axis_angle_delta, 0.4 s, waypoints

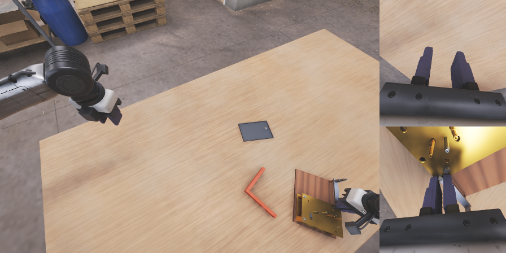R 245 -550 55, 4 -3 -100, 67 74 0, 7. L 451 251 275, 0 1 -100, -12 -99 -1, 32. Base. Head 2 62. Camera 224 2 659, 47 2 -88, 3 -100 0

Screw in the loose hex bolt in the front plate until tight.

right position: 0.0 0.0 -1.0; rotation: -0.04 0.38 -0.92 0.1; gripper: 0.0
left position: 0.0 0.0 0.0
base: 0.0 0.0 0.0
head: -0.1 -0.1
